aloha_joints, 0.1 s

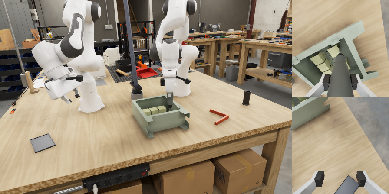R joints -44 -18 27 150 46 49 -109, 479 -428 250, 22 37 -90, 86 -50 0, 62. L joints 48 5 -14 135 3 41 -84, 483 76 199, 0 -1 -100, 90 -44 0, 37. Camera 1413 -333 582, -89 26 -37, 30 95 -5
[0.829, 0.083, -0.241, 2.349, 0.050, 0.707, -1.473, 0.46, -0.764, -0.310, 0.478, 2.626, 0.800, 0.859, -1.903, 0.78]

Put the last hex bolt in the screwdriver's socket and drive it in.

[0.828, 0.091, -0.240, 2.355, 0.052, 0.694, -1.475, 0.34, -0.764, -0.310, 0.477, 2.626, 0.800, 0.859, -1.903, 0.78]
